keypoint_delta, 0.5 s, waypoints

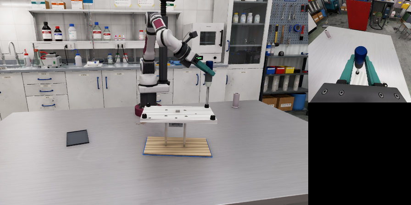R 233 136 908, 79 57 22, 27 1 -96, 30. Camera 449, 0 28 96, 100 1 0

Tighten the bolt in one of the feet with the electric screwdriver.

R500504500508500471492500529
